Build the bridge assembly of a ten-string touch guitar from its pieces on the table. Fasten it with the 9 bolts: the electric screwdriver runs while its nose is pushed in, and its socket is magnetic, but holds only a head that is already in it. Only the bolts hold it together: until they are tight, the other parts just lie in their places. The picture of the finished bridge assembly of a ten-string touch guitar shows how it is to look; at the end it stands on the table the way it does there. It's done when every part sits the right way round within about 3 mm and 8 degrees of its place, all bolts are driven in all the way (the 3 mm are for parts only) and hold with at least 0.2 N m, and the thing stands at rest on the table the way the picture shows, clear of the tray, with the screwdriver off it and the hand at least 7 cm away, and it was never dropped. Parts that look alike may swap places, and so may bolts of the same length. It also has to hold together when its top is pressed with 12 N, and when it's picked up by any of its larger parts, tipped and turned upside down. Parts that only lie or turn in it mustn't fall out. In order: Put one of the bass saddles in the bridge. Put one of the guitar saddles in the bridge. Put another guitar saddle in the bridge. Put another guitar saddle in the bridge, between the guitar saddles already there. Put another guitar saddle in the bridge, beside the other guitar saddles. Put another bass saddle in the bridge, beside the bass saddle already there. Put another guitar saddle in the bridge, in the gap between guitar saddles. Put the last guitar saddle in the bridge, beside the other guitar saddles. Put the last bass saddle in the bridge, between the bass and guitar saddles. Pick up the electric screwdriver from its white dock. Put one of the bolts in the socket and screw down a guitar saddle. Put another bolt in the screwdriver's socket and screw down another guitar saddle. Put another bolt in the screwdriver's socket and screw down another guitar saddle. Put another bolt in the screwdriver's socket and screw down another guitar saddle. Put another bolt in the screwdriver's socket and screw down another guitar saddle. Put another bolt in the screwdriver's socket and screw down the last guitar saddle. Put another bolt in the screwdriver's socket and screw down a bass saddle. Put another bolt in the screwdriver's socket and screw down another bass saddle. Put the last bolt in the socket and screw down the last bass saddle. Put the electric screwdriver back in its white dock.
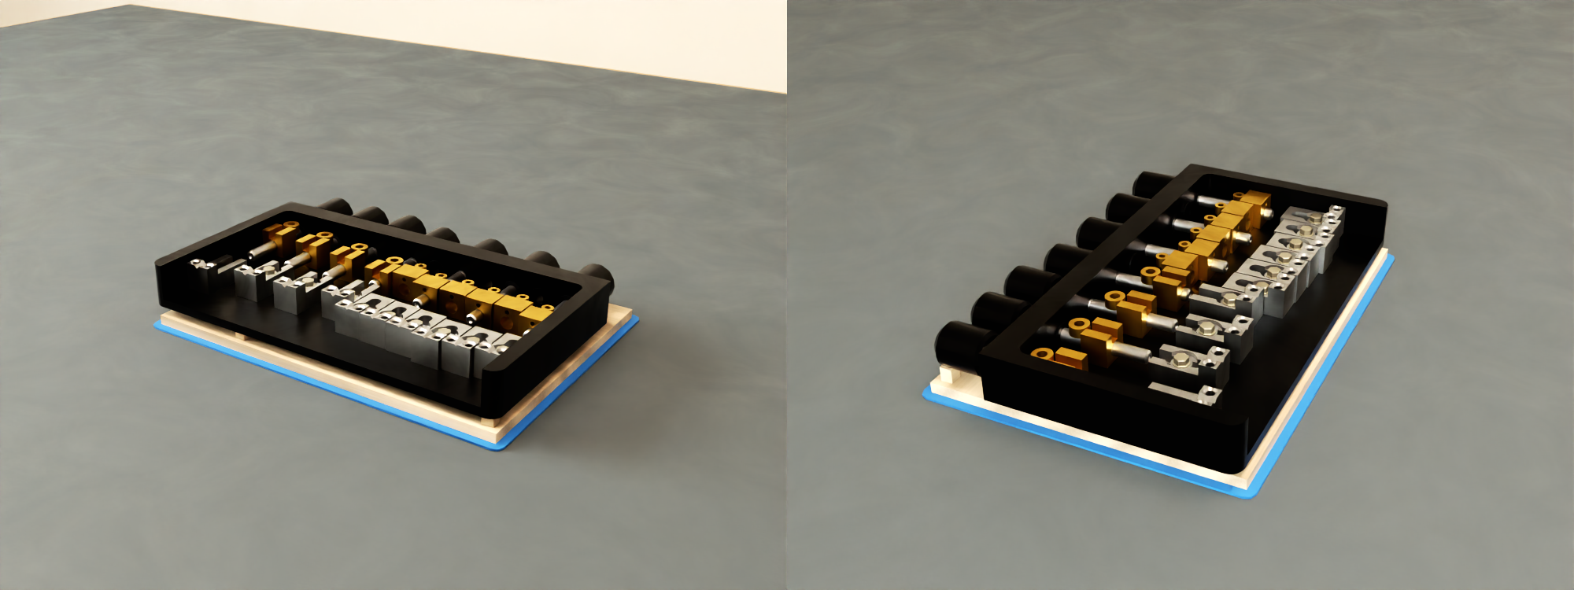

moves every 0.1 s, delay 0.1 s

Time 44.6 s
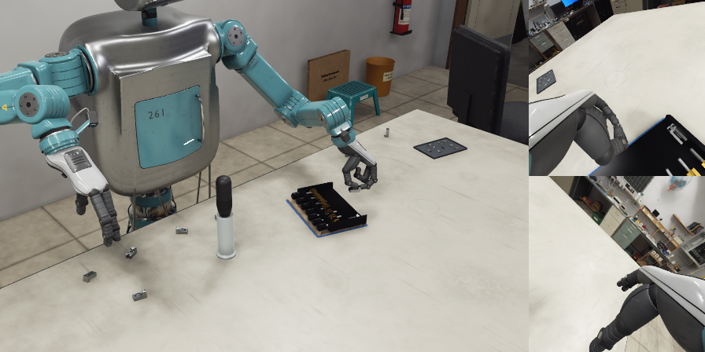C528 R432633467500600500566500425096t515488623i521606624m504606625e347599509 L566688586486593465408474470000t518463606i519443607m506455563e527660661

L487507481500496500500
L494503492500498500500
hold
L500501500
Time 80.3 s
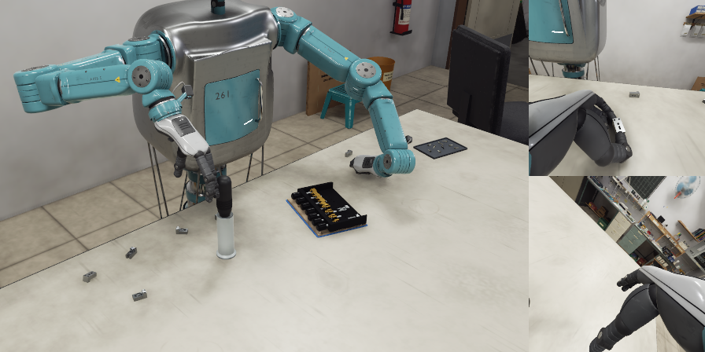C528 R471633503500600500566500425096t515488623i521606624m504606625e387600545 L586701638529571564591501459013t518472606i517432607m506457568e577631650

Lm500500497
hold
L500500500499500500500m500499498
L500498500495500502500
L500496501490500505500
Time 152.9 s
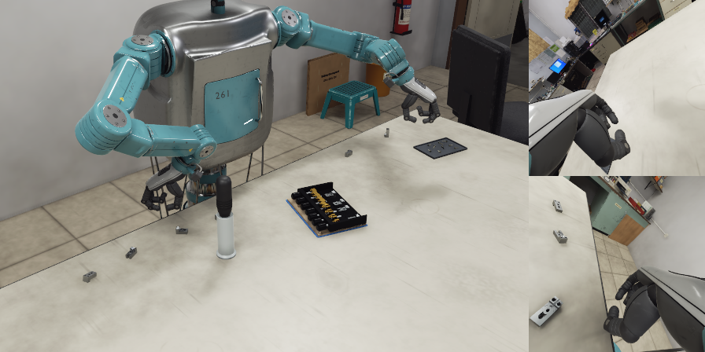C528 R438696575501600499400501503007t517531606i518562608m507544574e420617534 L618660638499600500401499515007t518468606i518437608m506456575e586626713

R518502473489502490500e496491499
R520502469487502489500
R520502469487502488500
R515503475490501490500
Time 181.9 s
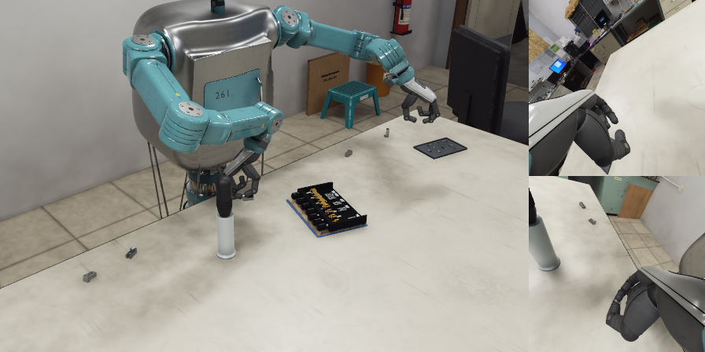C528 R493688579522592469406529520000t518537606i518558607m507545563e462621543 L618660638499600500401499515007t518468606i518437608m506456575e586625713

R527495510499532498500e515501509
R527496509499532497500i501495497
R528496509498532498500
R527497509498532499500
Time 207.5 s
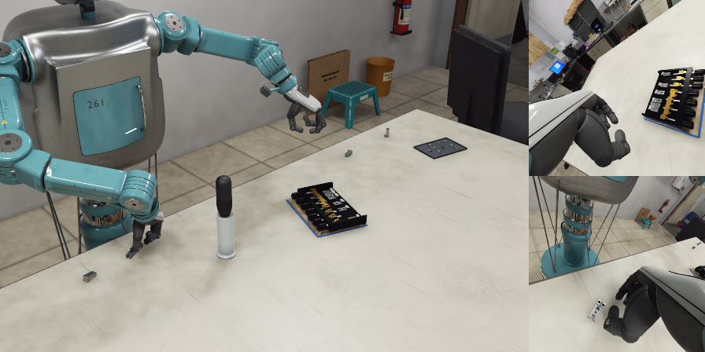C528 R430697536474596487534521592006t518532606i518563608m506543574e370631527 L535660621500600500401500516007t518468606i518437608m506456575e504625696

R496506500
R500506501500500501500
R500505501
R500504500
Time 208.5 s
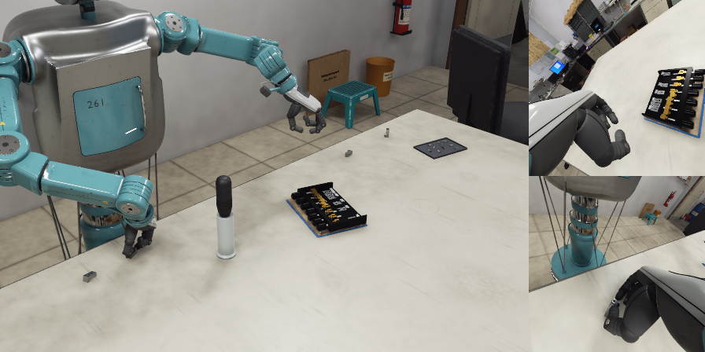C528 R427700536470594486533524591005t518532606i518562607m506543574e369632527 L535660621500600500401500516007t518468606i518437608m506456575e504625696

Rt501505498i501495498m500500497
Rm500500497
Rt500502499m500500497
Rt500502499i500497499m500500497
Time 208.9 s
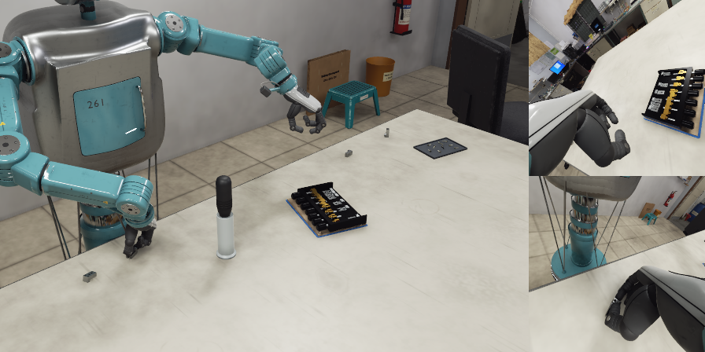C528 R427700536469594486533524591000t518537604i519558606m506543571e369633527 L535660621500600500401500516007t518468606i518437608m506456575e504625696

Rt500503499m500500497
Rm500500497
Ri501496499m500500497
Rm500500497
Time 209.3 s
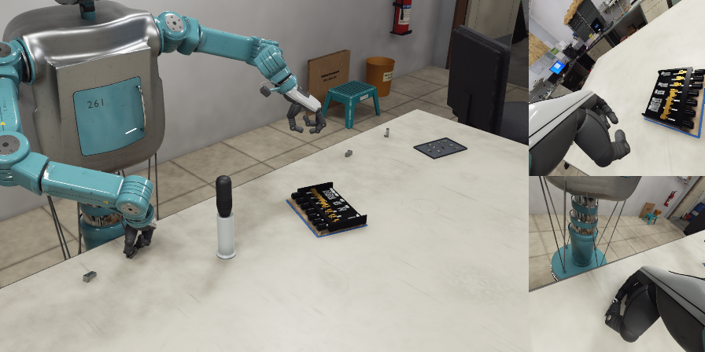C528 R427700536469594486533524591000t518537604i519558606m506543567e370633527 L535660621500600500401500516007t518468606i518437608m506456575e504625696

Rt500504499m500501498
Rm500501498
hold
Rm500501499
hold
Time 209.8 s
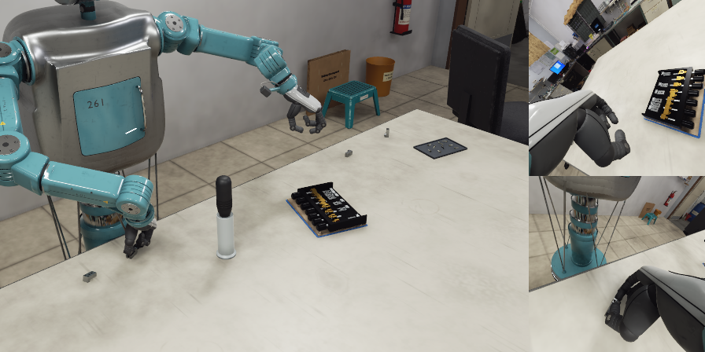C528 R427700536469594486533524591000t519537605i519558606m506544563e370632527 L535660621500600500401500516007t518468606i518437608m506456575e504625696

R500496500
R500489500
R500474499i500495498e496485493
R500459499
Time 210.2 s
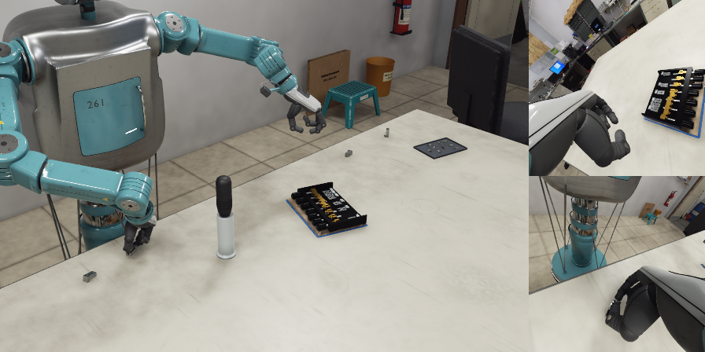C528 R427697536469594486533524591000t518537605i519558607m506545563e369632527 L535660620500600500401500516007t518468606i518437608m506456575e504625696

R501449499t500504498
R501446500t500505498
R500444500
R498444500e498473493
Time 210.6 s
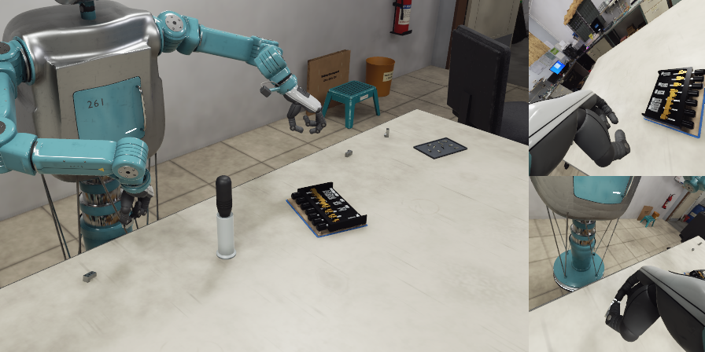C528 R427675536470594486533524591000t518537606i518558607m506545563e367622523 L535660621500600500401500516007t518468606i518437608m506456575e504625696

R498446501
R499448501
R499448500
R499447500e504473499
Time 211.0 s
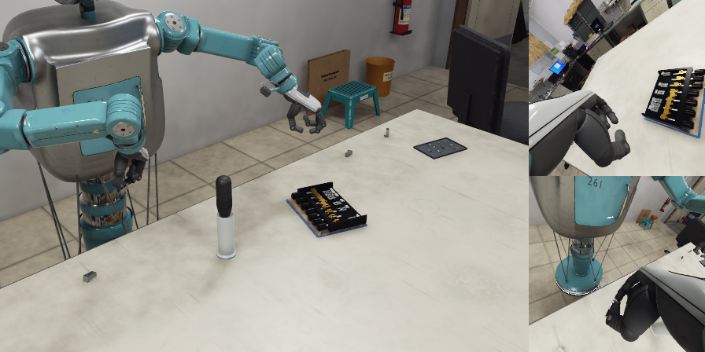C528 R426652536470594486533524591000t518537606i518558607m506545563e367612520 L535660621500600500401500516007t518468606i518437608m506456575e504625696

R500455500
R501467500
R501482500
hold
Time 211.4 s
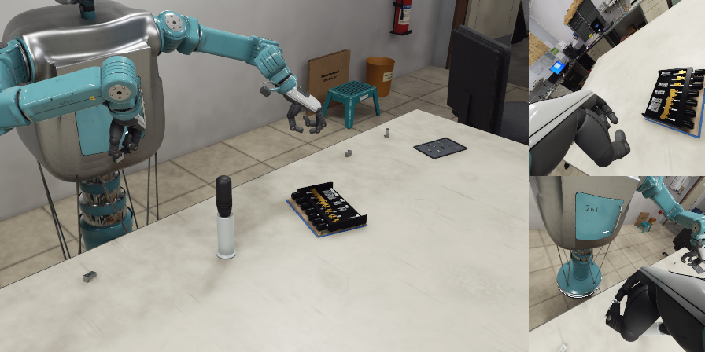C528 R426635536470594486533524591000t518537606i518558607m506545563e368602520 L535660621500600500401500516007t518468606i518437608m506456575e504625696

hold
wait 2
R500500500
B501502500
B504507500
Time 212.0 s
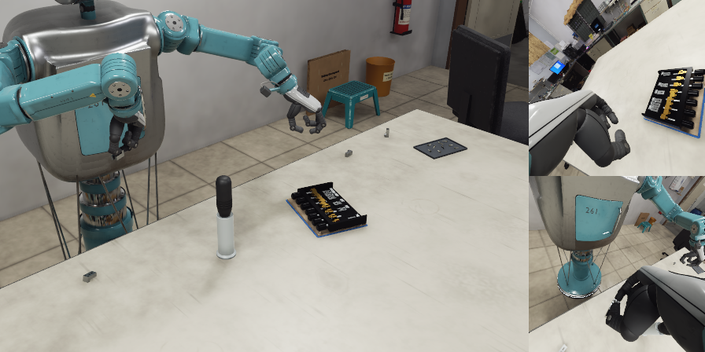C528 R426634536469594486533524591000t518537606i518558607m506545563e369602521 L535660621500600500401500516007t518468606i518437608m506456575e504625696

B508516500
B512525501
B517533501
R501500501 B521540501
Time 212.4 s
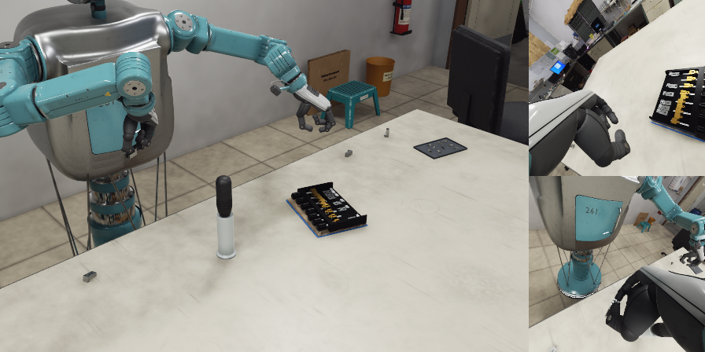C528 R435634538470594486533524591000t518537606i518558607m506545563e376602522 L544660623500600500401500516007t518468606i518437608m506456575e510625698

B524546500
B526552501
B528556501
B529558501
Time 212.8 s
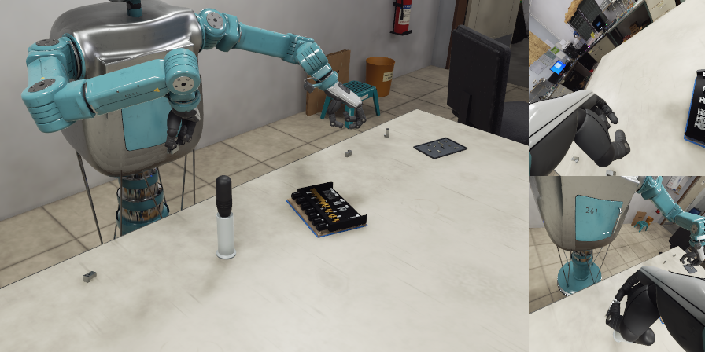C528 R459635544470594486533524591000t518537606i518558607m506545563e398602528 L567660629500600500401500516007t518468606i518437608m506456575e532625704

B530559501
B530559501
B530558501
B529556501
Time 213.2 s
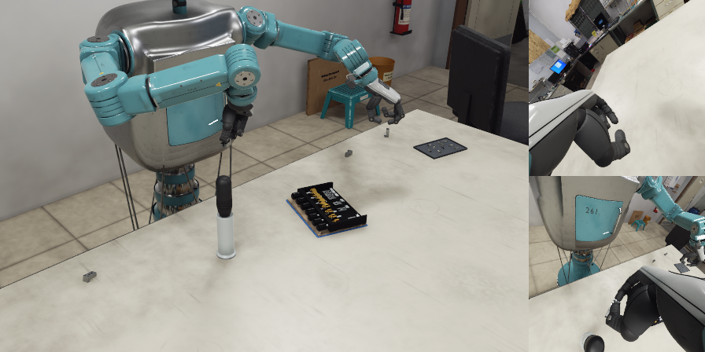C528 R488635552469594486533524591000t518537606i518558607m506545563e427602535 L596660637500600500401500515007t518468606i518437608m506456575e560625712

B527553501
B524548501
B521541501
B517534501
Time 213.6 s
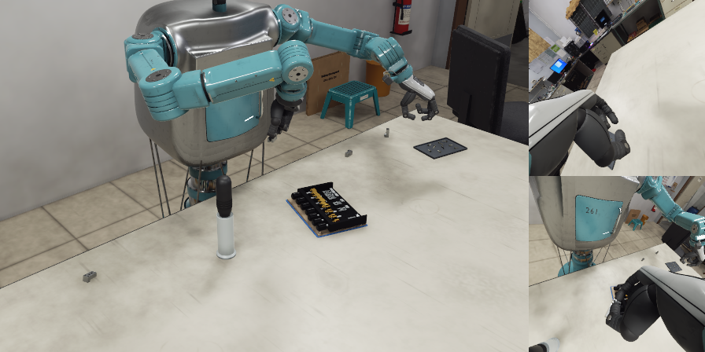C528 R513635559469594486532524591000t518537606i518558607m506545563e453602542 L621661645500600500401500515007t518468606i518437608m506456575e586625719

B513526500
B509518500
B505509500
hold
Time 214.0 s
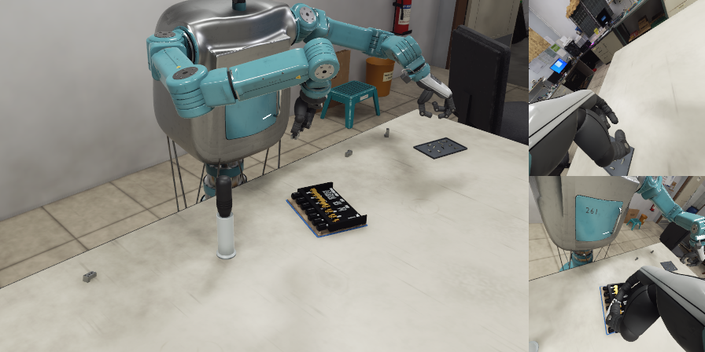C528 R524634562469594486532524591000t518537606i518558607m506545563e466602546 L632661648500600500401500515007t518468606i518437608m506456575e599625723

hold
hold
hold
hold
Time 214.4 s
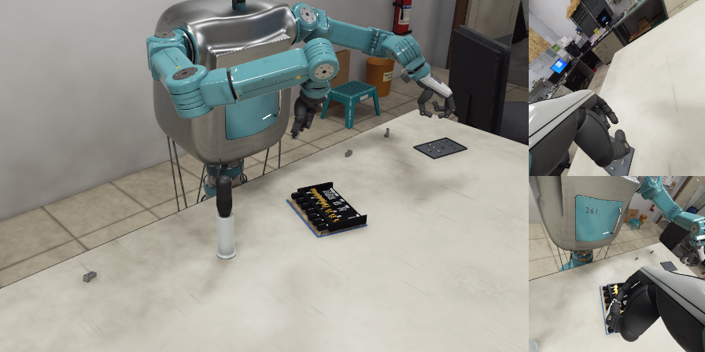C528 R524634562470594486532524591000t518537606i518558607m506545563e467602546 L632660648500600500401500515007t518468606i518437608m506456575e600625723

hold
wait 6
R502500500500501500500
R511503503500504500500
R521507505500508500500
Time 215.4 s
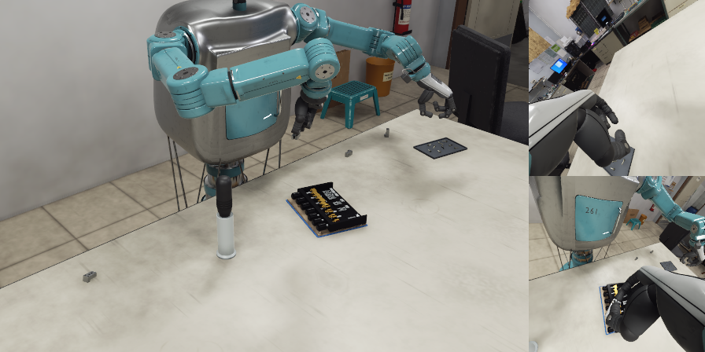C528 R524635562469594486533524591000t518537606i518558607m506545563e467602546 L632660648500600500401500515007t518468606i518437608m506456575e600625723

R531515507500512501500
R536522508500515501500
R536529509500516501500
R533534508500517500500
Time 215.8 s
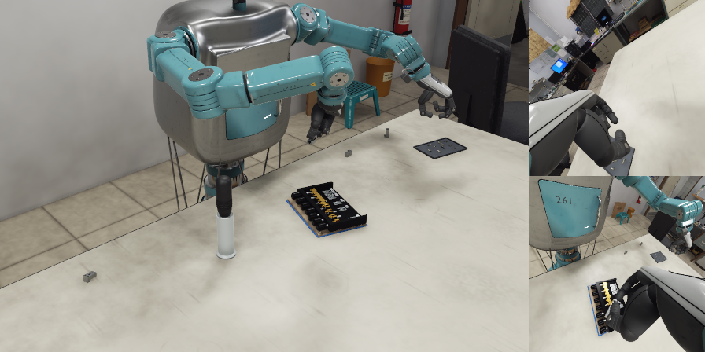C528 R534639564467594491544524586000t518537606i518558607m506545563e476604549 L632660648500600500401500515007t518468606i518437608m506456575e600625723

R530537507500517500500
R527540506500517500500e512516509
R523541505500516500500
R520542504500516500500
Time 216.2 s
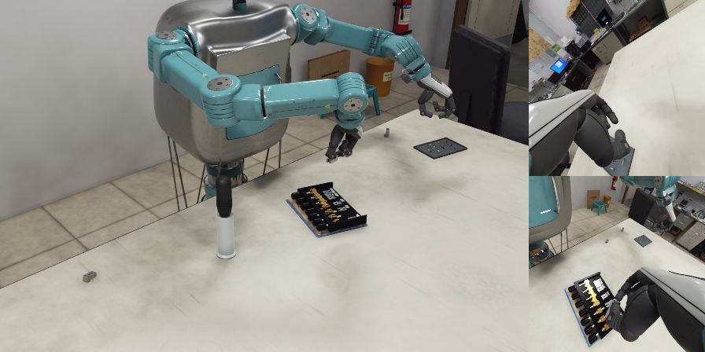C528 R549656568464593501566525571000t518537606i518558607m506545563e483611554 L632660648500600500401500515007t518468606i518437608m506456575e600625723

R518543504501517500500
R516544504501517499500
R513546503500517500500
R511546503500516500500e502520508
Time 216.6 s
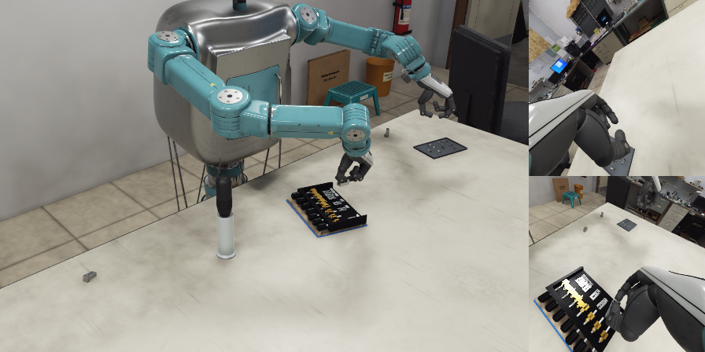C528 R557674570465593511581525554000t518537606i518558607m506545563e486620558 L632660648500600500401500515007t518468606i518437608m506456575e600625723

R508537502500513500500
R505526501500509499500
R503514500500505499500
Ri501495497
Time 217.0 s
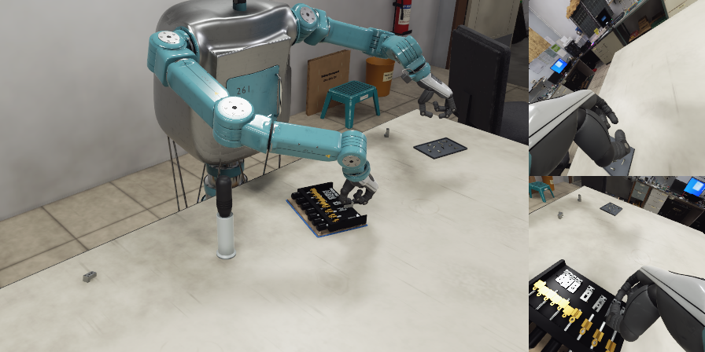C528 R561689571467593518589525537000t518537606i518558607m506545563e487627561 L632660648500600500401500515007t518468606i518437608m506456575e600625723

hold
hold
hold
Rt501505498
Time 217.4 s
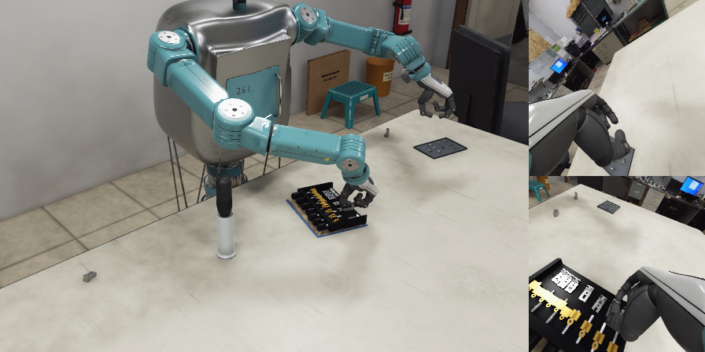C528 R562691571467593518590525536000t518537606i518558607m506545563e487627561 L632660648500600500401500515007t518468606i518437608m506456575e600625723

hold
hold
hold
hold
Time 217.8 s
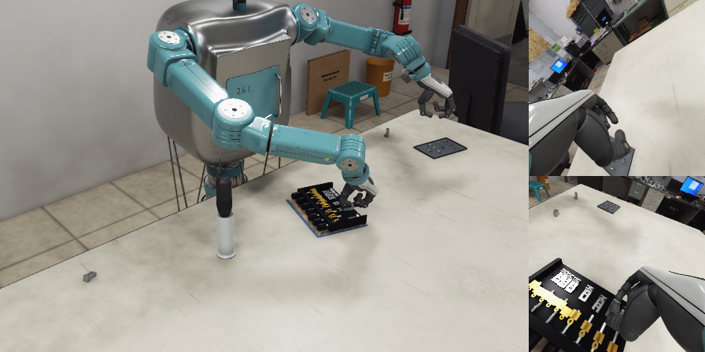C528 R562691571467593518590525536000t518537606i519558607m506545563e487627561 L632660648500600500401500515007t518468606i518437608m506456575e600625723

hold
hold
R501502501i501495498
R503504501
R502505500
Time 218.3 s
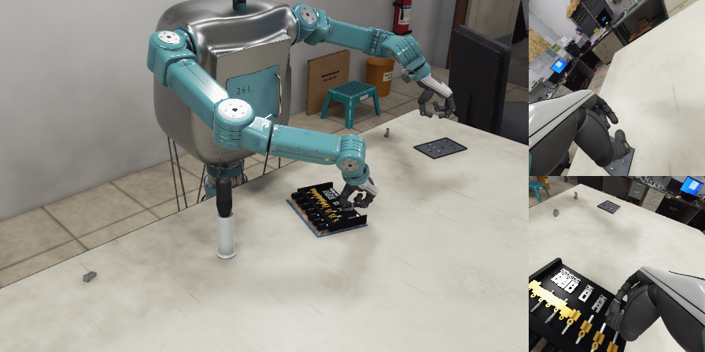C528 R562691571467593518590525536000t518537606i519557607m506545563e487627562 L632660648500600500401500515007t518468606i518437608m506456575e600625723

R500506500
R500507500
R500508500i501495497
R501507500
